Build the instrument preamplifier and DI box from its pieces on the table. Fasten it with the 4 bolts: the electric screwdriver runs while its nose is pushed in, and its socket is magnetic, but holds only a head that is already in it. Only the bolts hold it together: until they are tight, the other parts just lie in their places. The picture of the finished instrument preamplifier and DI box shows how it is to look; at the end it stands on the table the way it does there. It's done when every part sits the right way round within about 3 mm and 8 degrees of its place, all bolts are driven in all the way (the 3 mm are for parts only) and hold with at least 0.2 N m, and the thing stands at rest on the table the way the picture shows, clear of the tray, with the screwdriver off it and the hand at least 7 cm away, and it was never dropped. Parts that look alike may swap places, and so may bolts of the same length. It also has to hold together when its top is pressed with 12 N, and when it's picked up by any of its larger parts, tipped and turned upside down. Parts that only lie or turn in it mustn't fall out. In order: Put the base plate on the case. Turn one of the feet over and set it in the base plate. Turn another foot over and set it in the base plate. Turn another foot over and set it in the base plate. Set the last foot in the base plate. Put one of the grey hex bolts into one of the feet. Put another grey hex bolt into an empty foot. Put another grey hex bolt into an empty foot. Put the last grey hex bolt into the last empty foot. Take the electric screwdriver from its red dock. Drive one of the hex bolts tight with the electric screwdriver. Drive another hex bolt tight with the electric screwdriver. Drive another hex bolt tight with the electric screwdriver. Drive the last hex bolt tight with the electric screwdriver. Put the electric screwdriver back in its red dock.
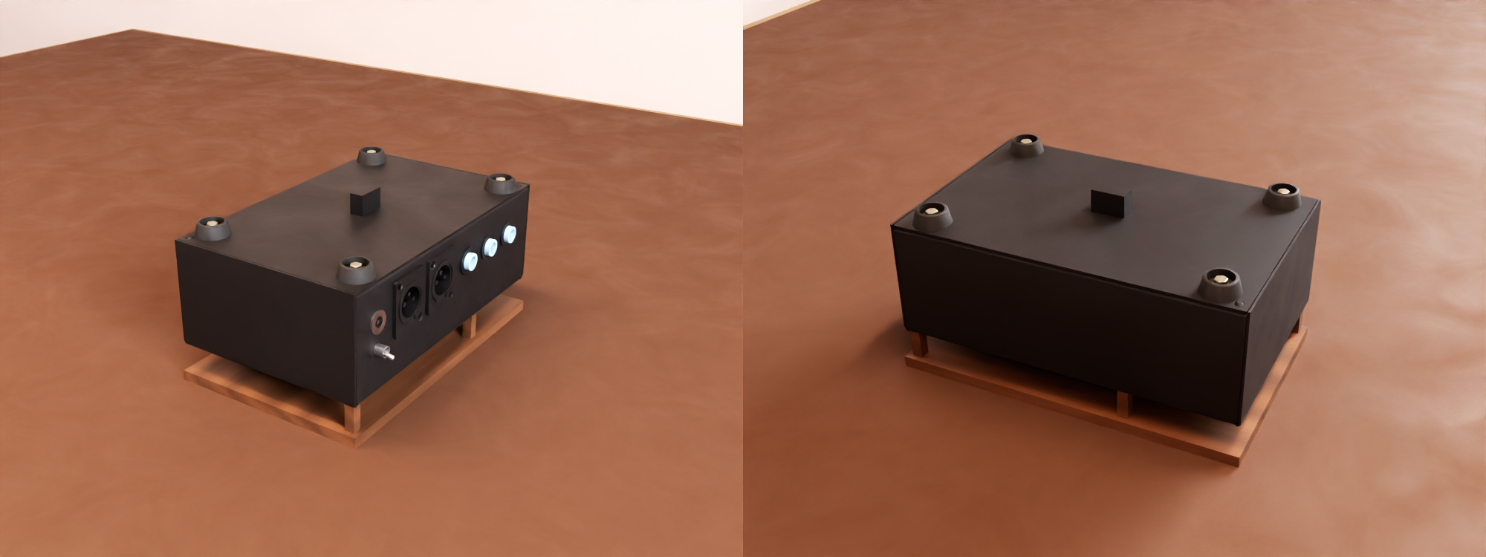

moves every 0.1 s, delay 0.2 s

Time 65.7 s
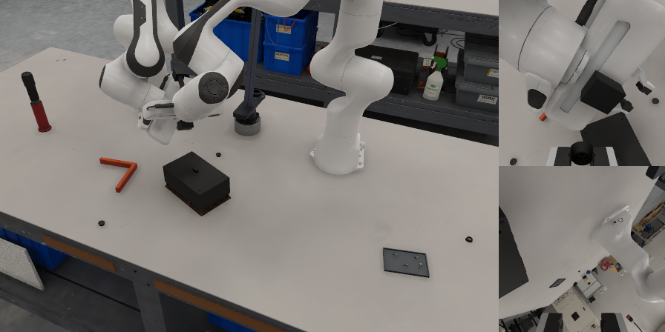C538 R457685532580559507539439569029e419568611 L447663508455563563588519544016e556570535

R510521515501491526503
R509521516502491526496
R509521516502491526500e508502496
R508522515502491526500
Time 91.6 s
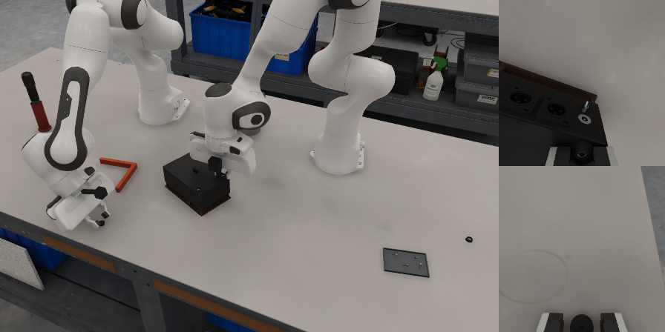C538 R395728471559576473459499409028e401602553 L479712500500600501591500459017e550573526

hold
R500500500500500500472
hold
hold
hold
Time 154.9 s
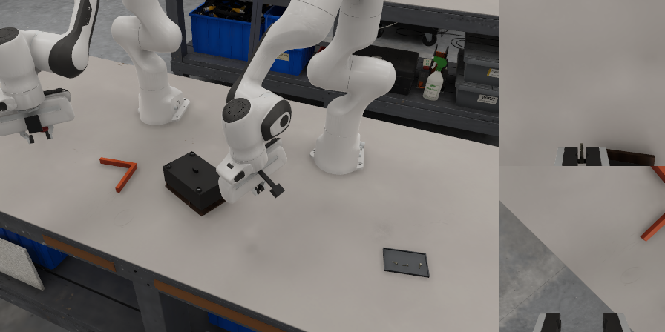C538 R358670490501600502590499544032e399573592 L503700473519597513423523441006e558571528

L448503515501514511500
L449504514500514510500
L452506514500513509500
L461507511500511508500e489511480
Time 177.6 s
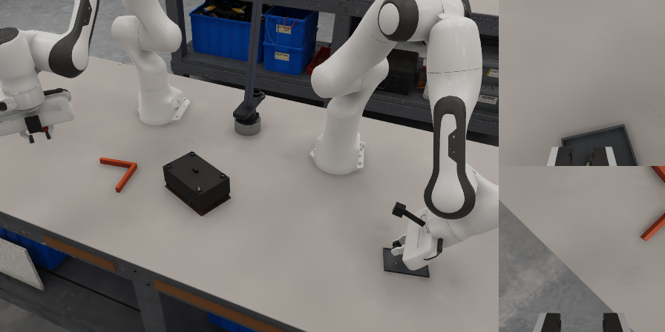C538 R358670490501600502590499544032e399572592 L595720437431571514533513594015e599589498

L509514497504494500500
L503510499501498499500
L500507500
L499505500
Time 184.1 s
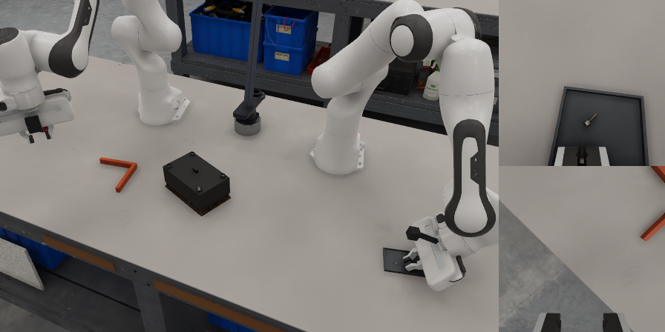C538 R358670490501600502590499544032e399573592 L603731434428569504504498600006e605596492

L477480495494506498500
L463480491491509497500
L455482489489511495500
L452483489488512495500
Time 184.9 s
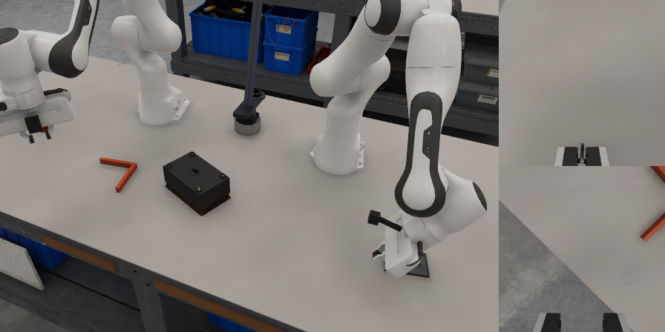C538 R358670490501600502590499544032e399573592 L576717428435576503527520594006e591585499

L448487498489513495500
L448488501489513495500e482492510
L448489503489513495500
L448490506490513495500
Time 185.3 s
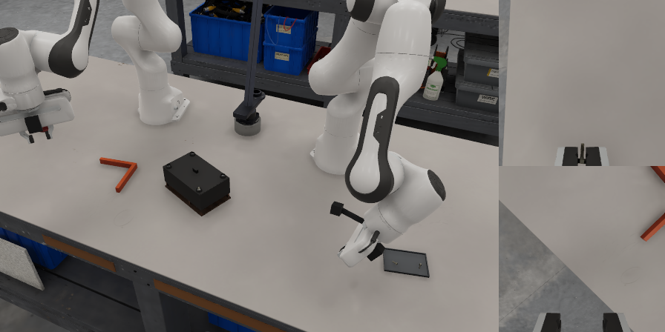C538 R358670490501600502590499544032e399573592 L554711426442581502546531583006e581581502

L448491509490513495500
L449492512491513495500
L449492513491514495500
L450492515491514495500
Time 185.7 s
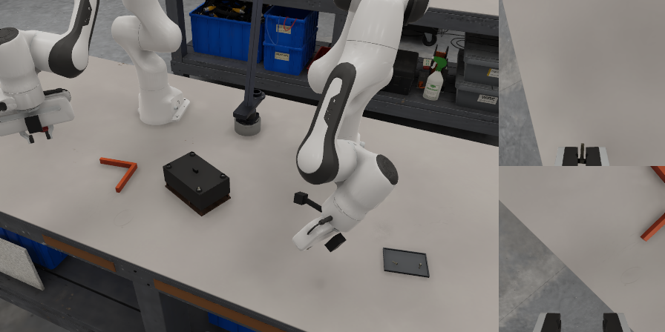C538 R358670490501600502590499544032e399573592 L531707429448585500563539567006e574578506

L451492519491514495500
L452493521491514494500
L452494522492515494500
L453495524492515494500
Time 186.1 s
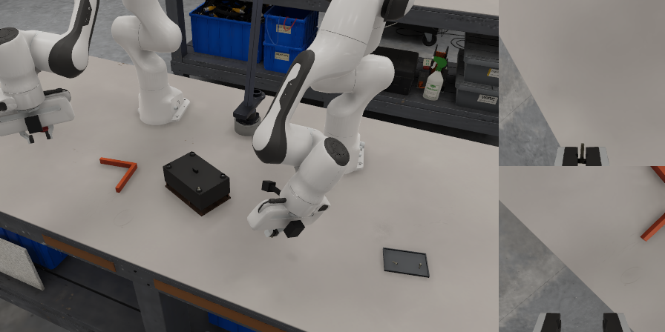C538 R358670490501600502590499544032e399573592 L510703436455589499579540547006e566576510

L455495527492515495500
L456496530493515495500
L457497531493515495500
L458498533493515494500
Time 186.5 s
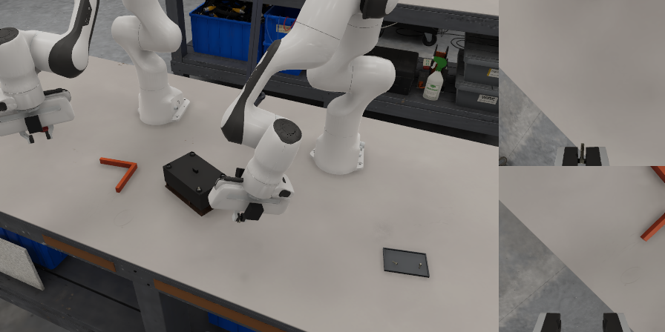C538 R358670490501600502590499544032e399573592 L490701446463593498590537523006e559576514

L459499535493515494500
L461499537494515495500
L463498538495515495500
L465498539495516494500
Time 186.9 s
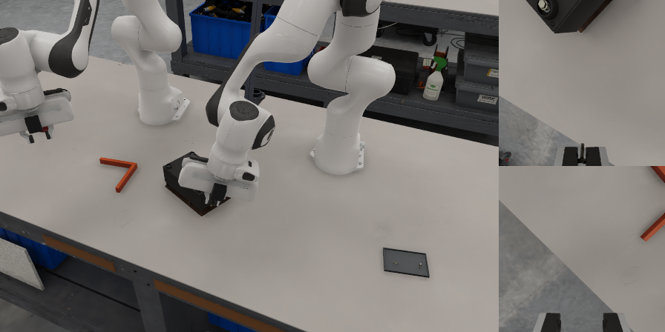C538 R358670490501600502590499544032e399573592 L472700461471596496596529499006e552576517

L466500541495516494500
L468502543495516495500
L470502545496516494500
L472502546496516494500
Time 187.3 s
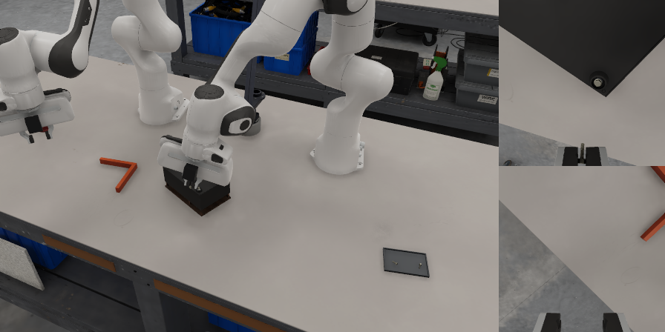C538 R358670490501600502590499544032e399573592 L457700478478597495595520475006e546576522

L473502546497516494500
L475503545497515494500
L477503543497514494500
L482505537498512496500
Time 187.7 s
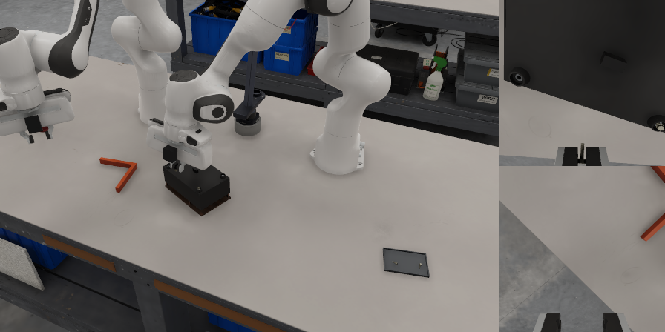C538 R358670490501600502590499544032e399573592 L445701497486599493588509453006e540578526

L487507526499509497500
L493510515499506498500
L497510507
L499509502
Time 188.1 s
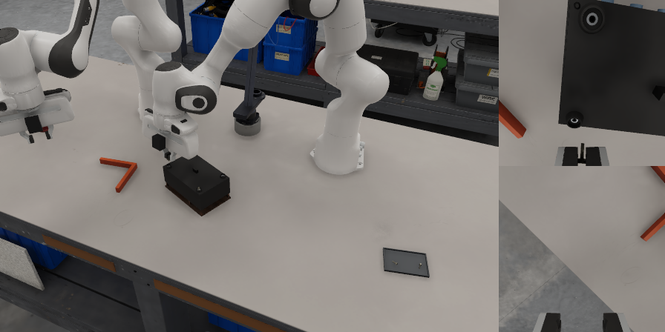C538 R358670490501600502590499544032e399573592 L438703511492599492579502439006e534580528

L500506500
L500504500
hold
hold
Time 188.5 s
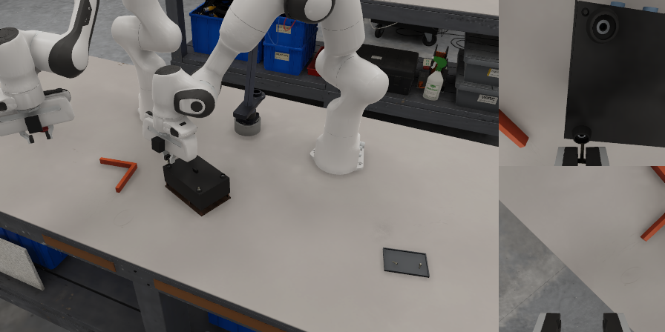C538 R358670490501600502590499544032e399572592 L438706512491599492578502438006e531582527

hold
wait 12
L499503500
L499505500
L499506500
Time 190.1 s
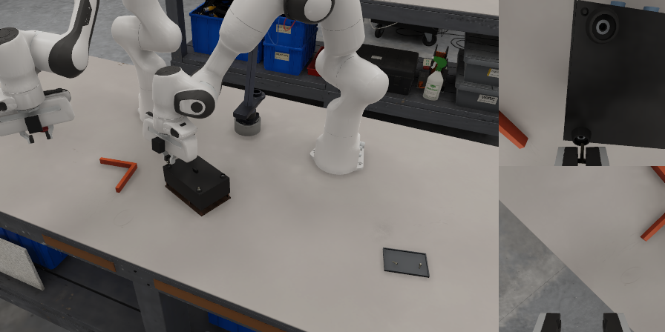C538 R358670490501600502590499544032e399573592 L438707512491599492578502438006e531582527

L498503499
L499503498498500502500
L499502498495500504500
L500502500491500507500
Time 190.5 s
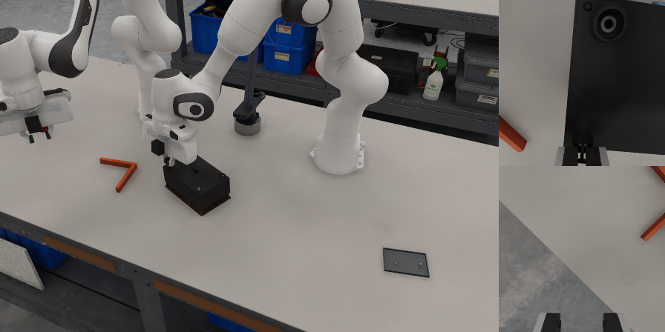C538 R358670490501600502590499544032e399573592 L437709512491599491578502438006e530583526

L501502500489500510500
L501502500488500511500
L501502501488500510500e495500515
L501502501489501509500
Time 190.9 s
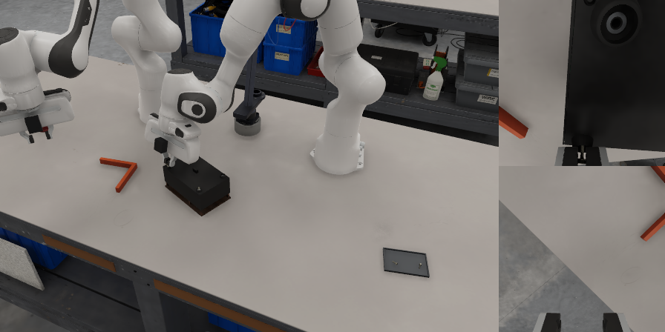C538 R358670490501600502590499544032e399573592 L437709511480595478578503438006e529583530

L501501500491501508500
L501500500495500505500
hold
hold
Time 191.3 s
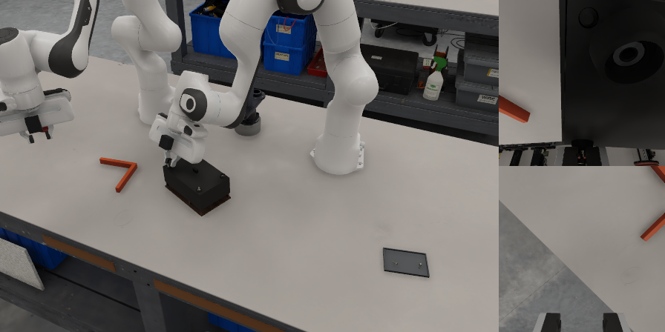C538 R358670490501600502590499544032e399573592 L437709512468588465578504437006e527583537

hold
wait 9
L500500500500500500514
L500500500500500500509
hold
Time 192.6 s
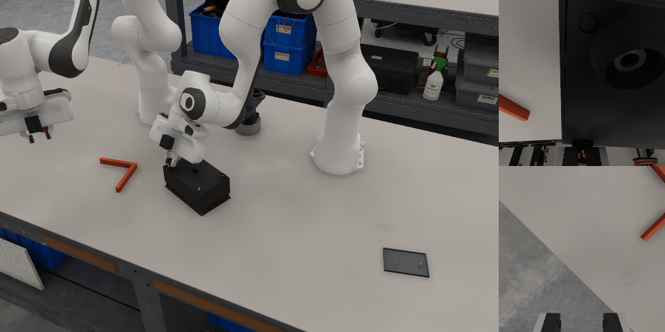C538 R358670490501600502590499544032e399572592 L437709512467588464578504438006e527583537

hold
hold
hold
hold
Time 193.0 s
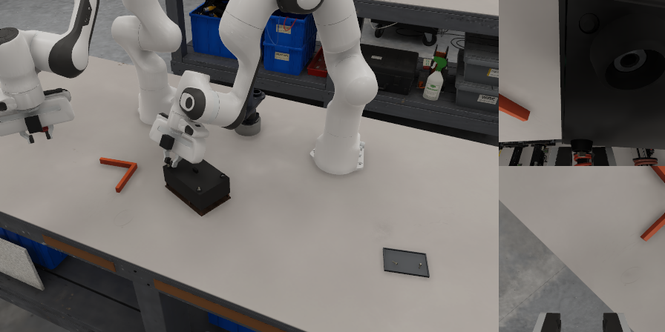C538 R358670490501600502590499544032e399573592 L437709512467588464578504438015e527583537

hold
hold
hold
hold
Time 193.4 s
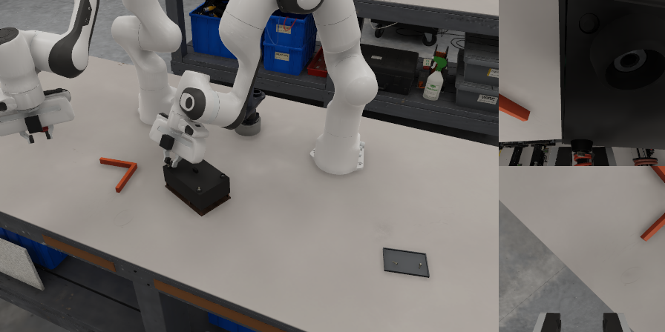C538 R358670490501600502590499544032e399573592 L437709512467588464578504438015e527583537

hold
hold
hold
hold
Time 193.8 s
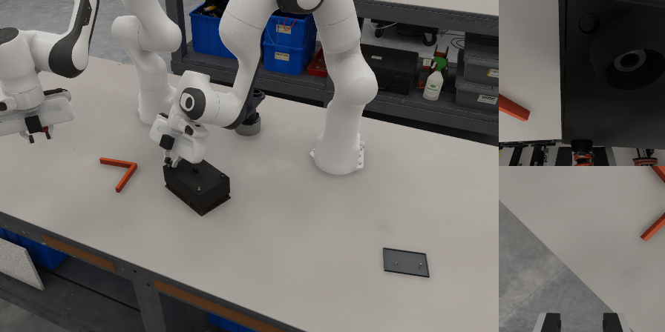C538 R358670490501600502590499544032e399573592 L437709512467588464578504438015e527583537

hold
hold
hold
hold
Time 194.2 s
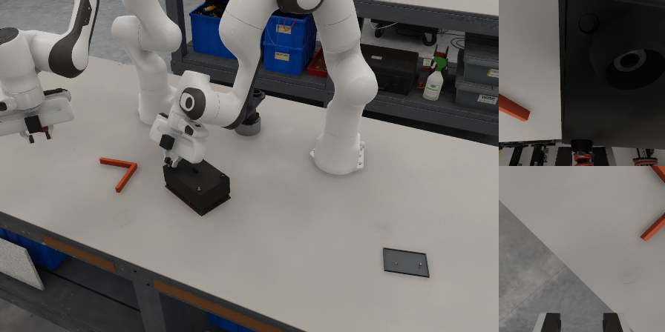C538 R358670490501600502590499544032e399573592 L437709512467588464578504438015e527583537

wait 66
L500495499
L501488498
L507482489501499500500
L515481477502498499504
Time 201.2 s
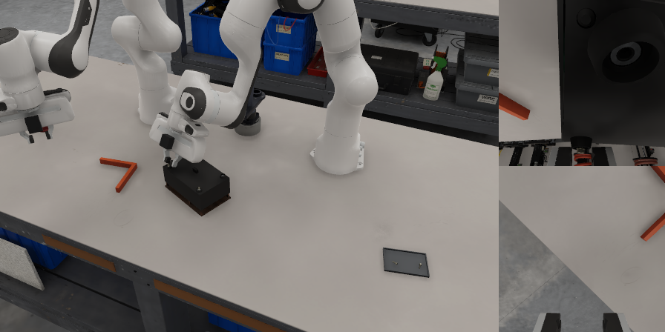C538 R358670490501600502590499544032e399573592 L437708511467588464578504437015e527583537

L521482464503497499500
L524485458504496499500
L527488455505496499500
L528489456505496499500
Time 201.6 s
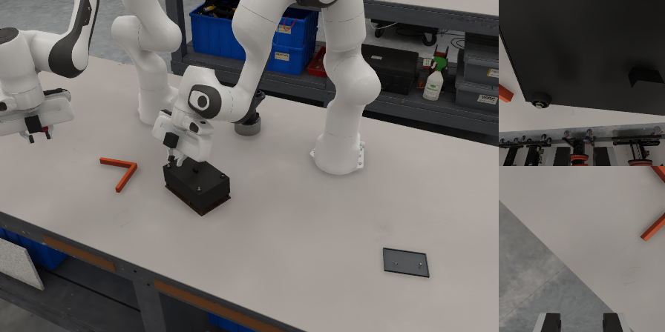C538 R358670490501600502590499544032e399572592 L444700500469589466580505440019e535578535

L529490457504496498500
L530491459504496498500
L533493459504495498500
L535495460504495499500
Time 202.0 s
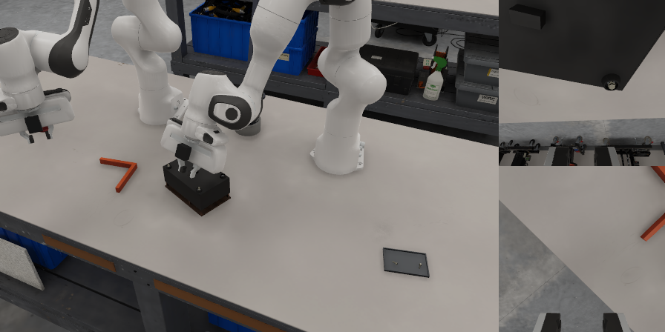C538 R358670490501600502590499544032e399572592 L456696482473592471583507445019e544575530

L537496461503496499500
L539497463503496498500
L540497465504495498500
L542499467504495498504
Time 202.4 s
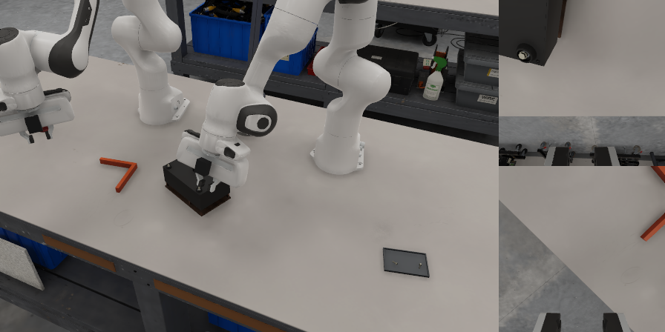C538 R358670490501600502590499544032e399573592 L472694465476594475586509450019e551573527

L544499469503495498500
L545499471503496498500
L547499473503496498500
L548500475504495498500
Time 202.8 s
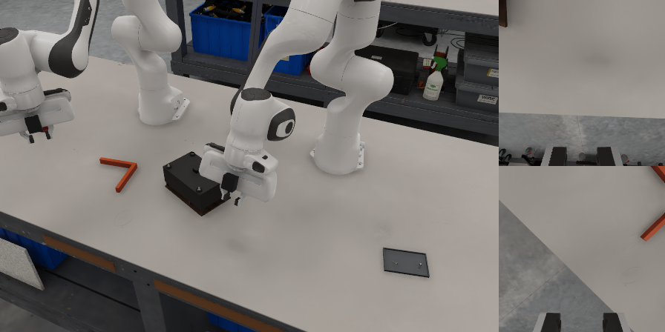C538 R358670490501600502590499544032e399573592 L490693451480595478590509457023e556572527

L549500477504495498500
L550500479503495498500
L551500482503495497503
L550500485503496497500
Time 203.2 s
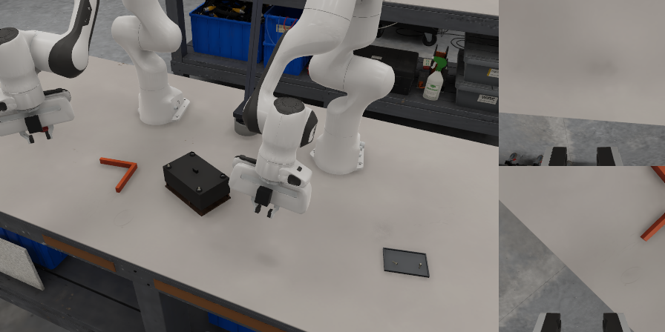C538 R358670490501600502590499544032e399572592 L511693441483597483592510463023e561571527

L551501487504496498497
L552503489504495498500
L552504492503495497500
L552504495503495497500
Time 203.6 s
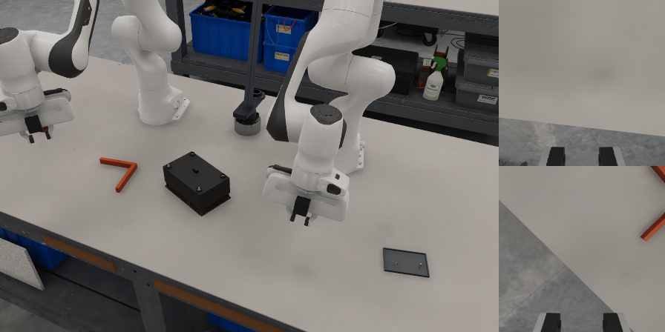C538 R358670490501600502590499544032e399572592 L532694435486598487595509469022e566570527

L553506498503495498500
L553508500503495498500
L552513503504496497500
L550519504504496497500
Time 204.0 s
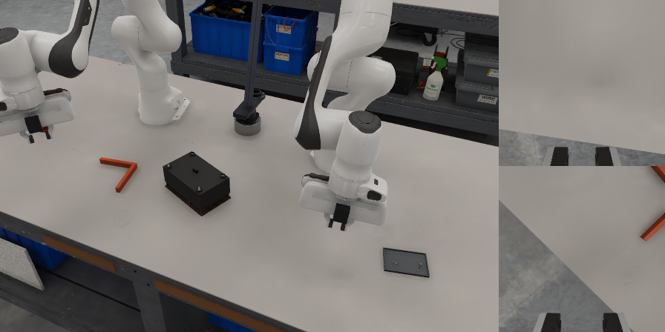C538 R358670490501600502590499544032e399572592 L555696433490599490597507476021e570570526

L547525507503495497500
L545529508503495497500
L542532510503495497500
L540534510503495497500
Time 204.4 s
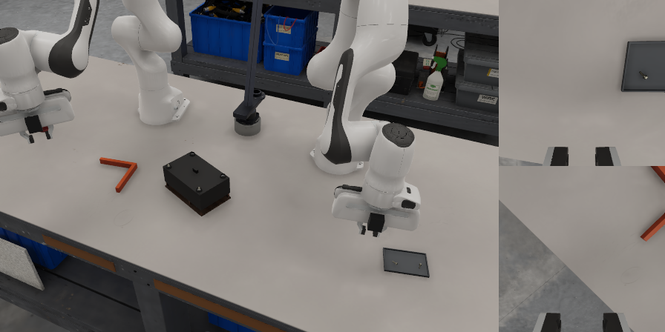C538 R358670490501600502590499544032e399572592 L576705436494600495598505482021e573571521

L536534510502496498500
L531533509502496498500
L522528507501497498500
L513523504
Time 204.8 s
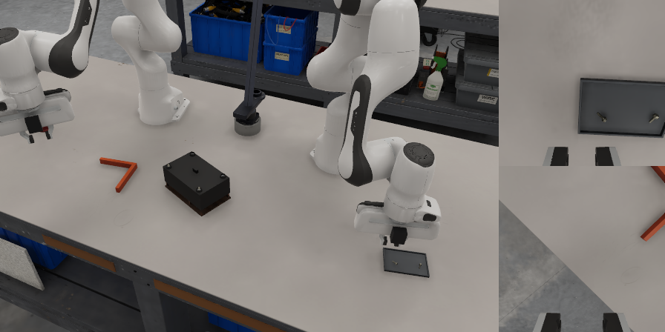C538 R358670490501600502590499544032e399572592 L593719440498600499599502488021e574576509

L507516501500499499500
L502512500
L500508500
L499506501
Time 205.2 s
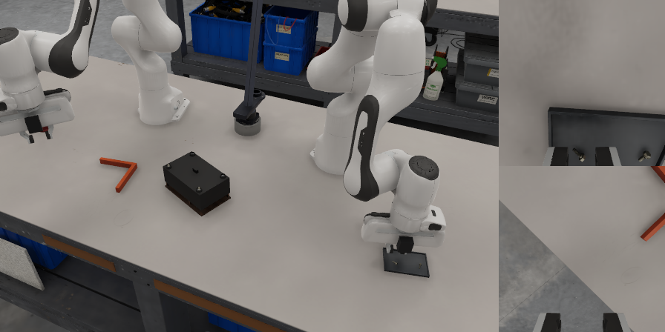C538 R358670490501600502590499544032e399572592 L598728441499600500600501491021e576582500

hold
L500501500
hold
hold
hold
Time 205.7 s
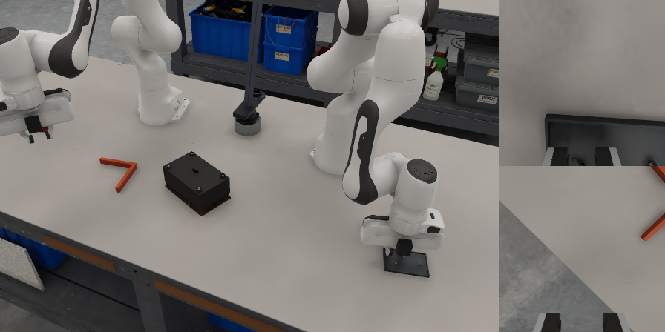C538 R358670490501600502590499544032e399573592 L598730441499600500600501491021e576584498

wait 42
L500497499502499501500
L500492499504496502500
L500490498507492503503
L499491497512487506500
L498493497517483508496
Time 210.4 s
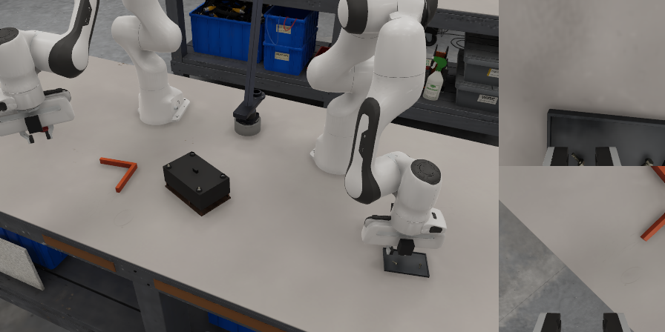C538 R358670490501600502590499544032e399573592 L598728441497600504600503495021e576583499

L498494496518482508500
L498495496518482507492
L499496496518482507500
L499496496519483507500
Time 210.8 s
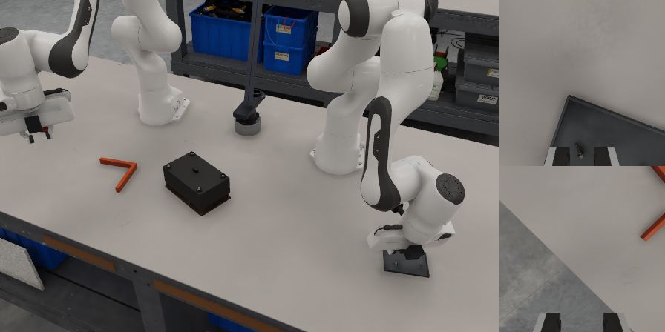C538 R358670490501600502590499544032e399572592 L597726440483596524597511521016e576584498

L500496495520484506500
L499497495521484504500
L499499495521485504500
L499502496519487504500
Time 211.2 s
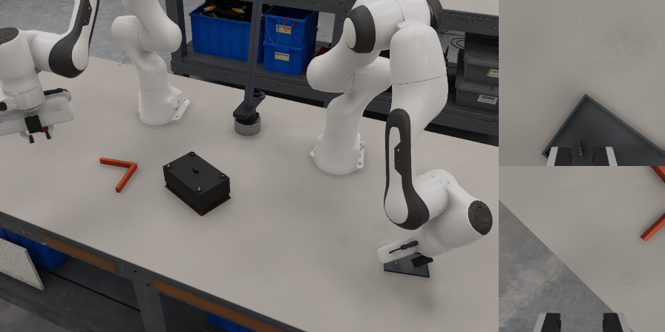C538 R358670490501600502590499544032e399572592 L597724438467584543587510548016e579589491

L500507496514490503500
L499510498509494502500
L500510499
L500507499
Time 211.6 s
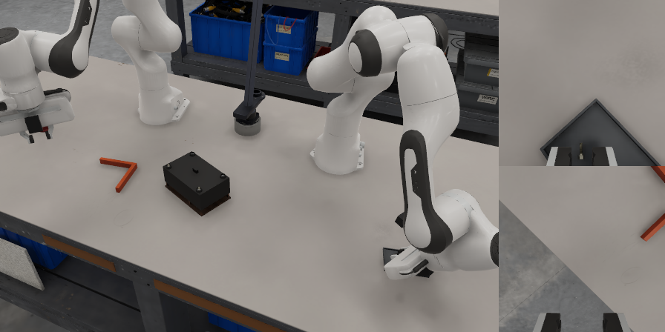C538 R358670490501600502590499544032e399572592 L596725437456571555577499563016e581599483

L500505500
L500504500
L500502500
hold
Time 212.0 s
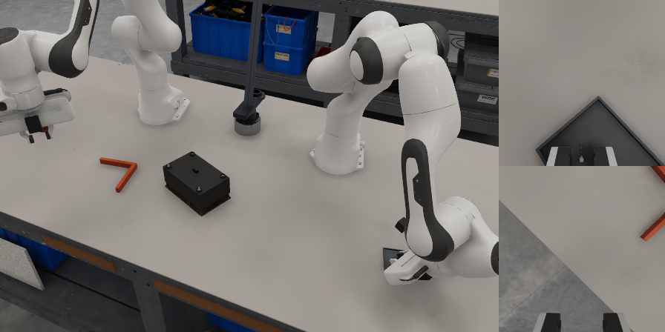C538 R358670490501600502590499544032e399573592 L596728437455569556577499564016e582602480

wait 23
L500502500500499500500
L500504499500498500500
L500505499500498500500
L500504499
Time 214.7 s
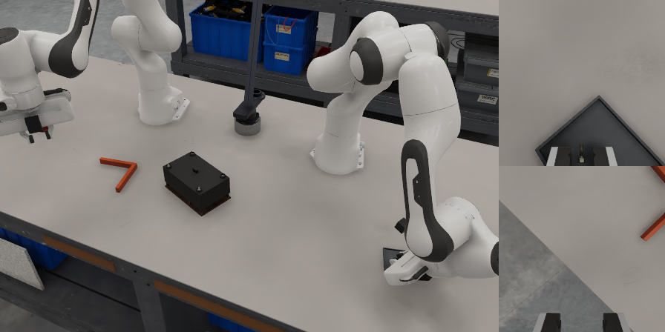C538 R358670490501600502590499544032e399573592 L596729437454569556577499564016e582603480

L500503500500499500500
L500502500
hold
L500501500500500500484
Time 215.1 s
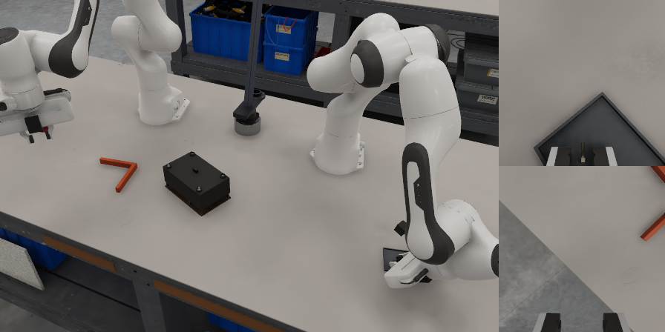C538 R358670490501600502590499544032e399573592 L596730436453569555575499566016e583604479

hold
hold
hold
hold
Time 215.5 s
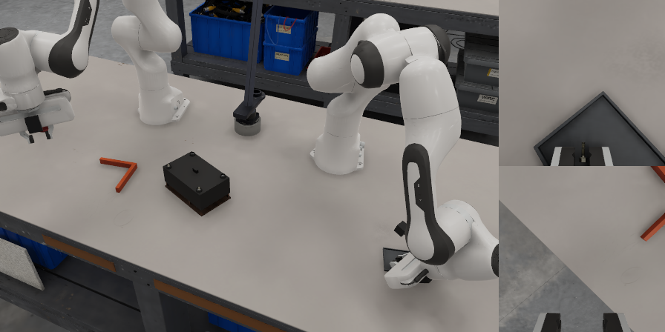C538 R358670490501600502590499544032e399573592 L596731436453569555575499566007e583604479

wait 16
L499496501
L499489501500501500500
L491482505496505502500
L479479513492510505500
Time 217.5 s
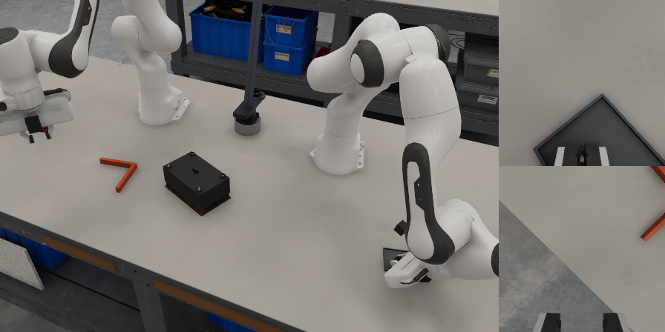C538 R358670490501600502590499544032e399573592 L596730437453569555575499566006e583604479

L468479520488515508500
L464481524486518509500
L462482526485519509500
L460484526485520509500
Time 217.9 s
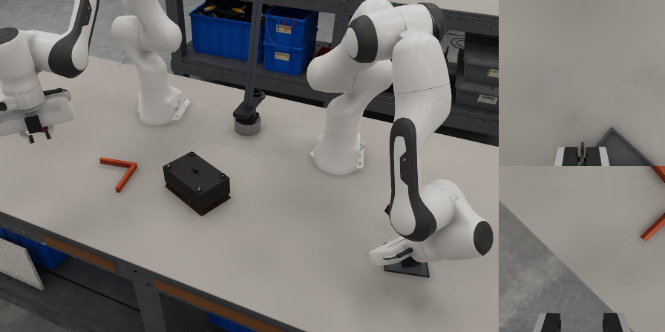C538 R358670490501600502590499544032e399573592 L586721443456572553584514552006e580593487

L459485526485520509500
L459485526486520509500
L460485526486520509500
L460485526486521509500
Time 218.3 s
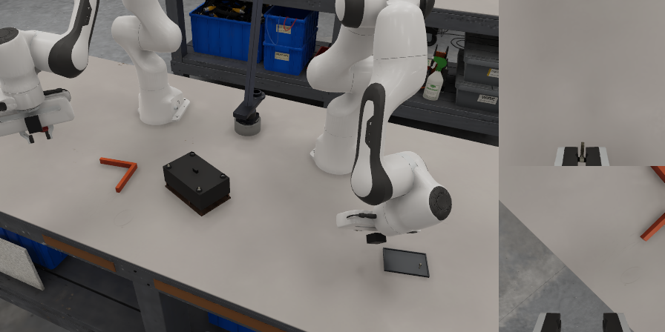C538 R358670490501600502590499544032e399573592 L569715454461578548592534519006e575581501

L460487526486521508500
L459488526487521507500
L459489526487522507500
L459490526487522507500
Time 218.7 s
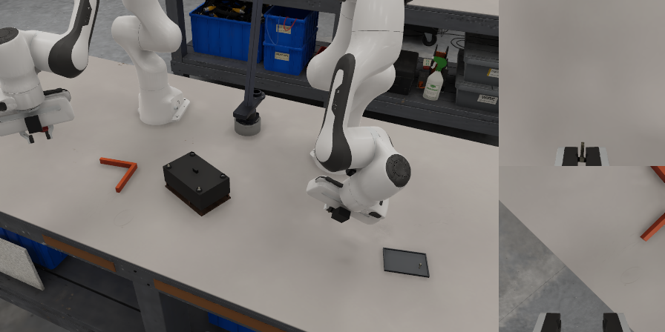C538 R358670490501600502590499544032e399573592 L551709465465583543587546482006e571573517

L459491527488522507500
L459491528488523507500
L459492527488523506500
L458493527489523506500
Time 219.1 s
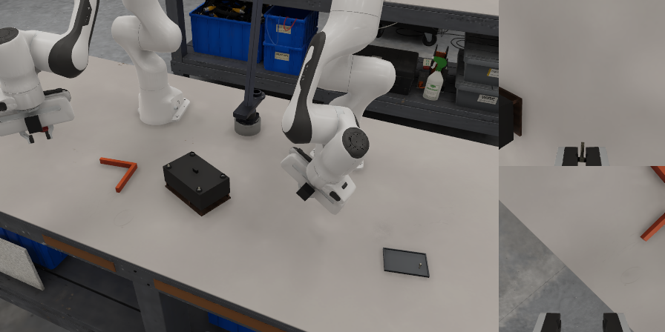C538 R358670490501600502590499544032e399573592 L533704476470588538570547447006e568569531

L458493527490523506500
L458494527490523505500
L458495527489524505500
L458497527490524504500
